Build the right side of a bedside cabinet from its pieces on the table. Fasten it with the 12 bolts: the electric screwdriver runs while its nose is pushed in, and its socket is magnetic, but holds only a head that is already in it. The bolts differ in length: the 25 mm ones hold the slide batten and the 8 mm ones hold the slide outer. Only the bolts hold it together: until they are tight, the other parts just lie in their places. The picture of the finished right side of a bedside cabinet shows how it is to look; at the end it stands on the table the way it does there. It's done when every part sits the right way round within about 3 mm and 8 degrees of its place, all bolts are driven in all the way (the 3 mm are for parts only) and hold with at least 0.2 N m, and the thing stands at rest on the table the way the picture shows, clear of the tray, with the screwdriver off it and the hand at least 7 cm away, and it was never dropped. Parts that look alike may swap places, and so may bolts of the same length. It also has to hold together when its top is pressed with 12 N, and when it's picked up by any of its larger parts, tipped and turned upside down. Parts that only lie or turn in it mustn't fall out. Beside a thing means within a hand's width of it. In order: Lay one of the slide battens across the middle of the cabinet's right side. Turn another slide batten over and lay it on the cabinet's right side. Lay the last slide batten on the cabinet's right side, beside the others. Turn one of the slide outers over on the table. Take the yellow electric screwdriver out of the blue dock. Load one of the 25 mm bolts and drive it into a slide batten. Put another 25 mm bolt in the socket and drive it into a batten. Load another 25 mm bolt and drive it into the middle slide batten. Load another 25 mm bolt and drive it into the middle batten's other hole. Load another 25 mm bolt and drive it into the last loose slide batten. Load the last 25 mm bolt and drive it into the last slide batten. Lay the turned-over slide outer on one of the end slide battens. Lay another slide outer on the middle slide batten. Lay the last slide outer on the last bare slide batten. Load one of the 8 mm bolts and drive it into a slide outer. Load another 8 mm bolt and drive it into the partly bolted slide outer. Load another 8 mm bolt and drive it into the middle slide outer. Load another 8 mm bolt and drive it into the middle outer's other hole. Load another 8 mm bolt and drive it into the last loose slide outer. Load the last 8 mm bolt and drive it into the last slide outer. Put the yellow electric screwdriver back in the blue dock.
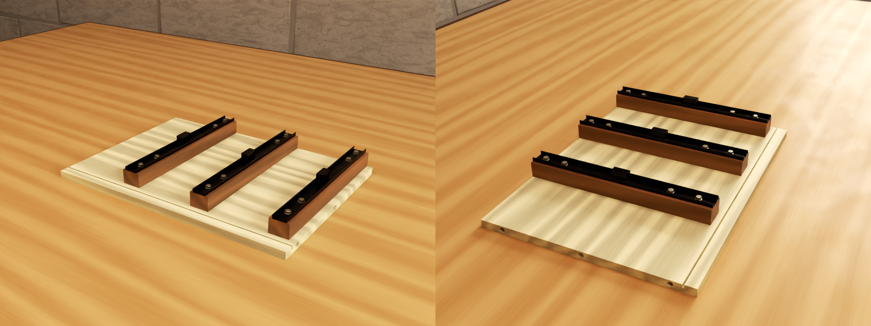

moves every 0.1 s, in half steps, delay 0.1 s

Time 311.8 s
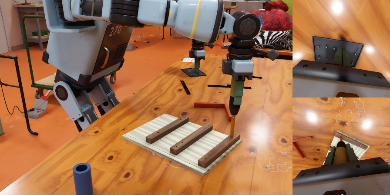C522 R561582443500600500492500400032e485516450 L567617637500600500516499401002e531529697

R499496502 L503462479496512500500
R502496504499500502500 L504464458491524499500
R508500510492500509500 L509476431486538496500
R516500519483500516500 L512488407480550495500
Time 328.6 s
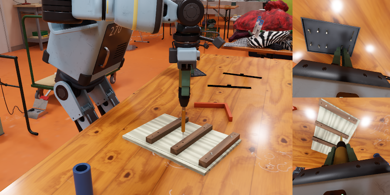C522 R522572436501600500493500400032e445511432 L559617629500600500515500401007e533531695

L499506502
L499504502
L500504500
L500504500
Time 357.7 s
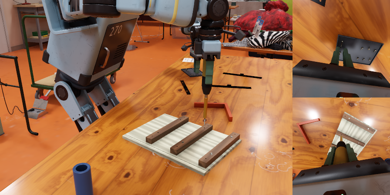C522 R543572459501600500493500400032e468509440 L564615625500600500481500598012e537532691

L489504498
L489504498
L492504498500502500500
L494506499
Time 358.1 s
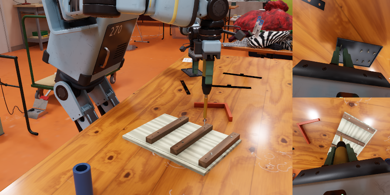C522 R543572459501600500493500400032e468509440 L562616624500600500481500598012e537533691

L496508500
L497506501
L499504502
L500504500
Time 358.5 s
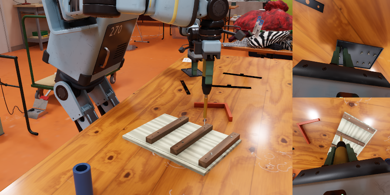C522 R543572459501600500493500400032e468509440 L561617624500600500482500598012e537533691

L500506500
L500500500
hold
hold
hold
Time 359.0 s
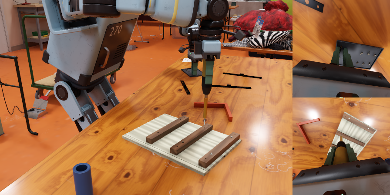C522 R543572459501600500493500400032e468509440 L561617624500600500482500598012e537533691

hold
hold
L500500500500500500496
hold
hold
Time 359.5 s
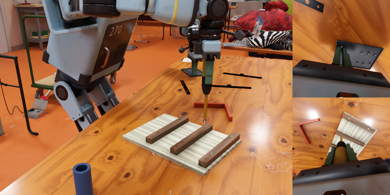C522 R543572459501600500493500400032e468509440 L561617624500600500482500598007e537533691

hold
hold
L500504500
L502506501
L500506500
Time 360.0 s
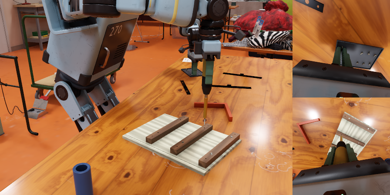C522 R543572459501600500493500400032e468509440 L561618624500600500482500598007e537533691

L500504500500500500493
hold
hold
hold
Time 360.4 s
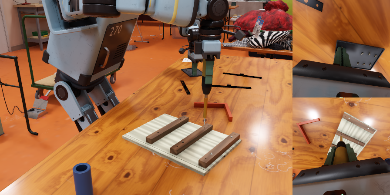C522 R543572459501600500493500400032e468509440 L562618624500600500482500598002e537534691

hold
L499502502
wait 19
R500502500
R500508500
